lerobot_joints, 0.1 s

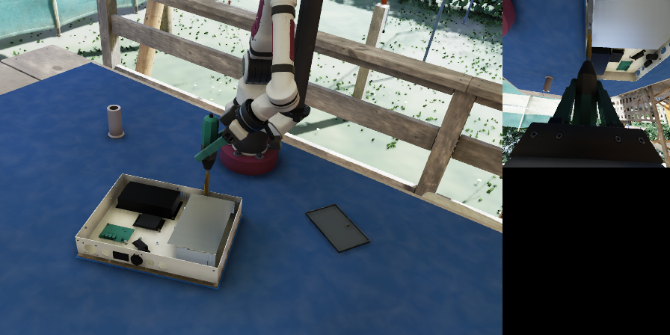R joints -40 14 130 -63 73 122, 270 34 180, 20 -63 -75, 95 30 0, 34. Camera 969 546 768, -71 -39 -58, -54 84 9
{"j1.pos": -39.9, "j2.pos": 14.5, "j3.pos": 130.2, "j4.pos": -63.4, "j5.pos": 73.3, "j6.pos": 122.5, "grip.pos": 42}

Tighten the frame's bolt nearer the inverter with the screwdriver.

{"j1.pos": -40.1, "j2.pos": 14.2, "j3.pos": 130.7, "j4.pos": -63.3, "j5.pos": 73.3, "j6.pos": 122.8, "grip.pos": 0}
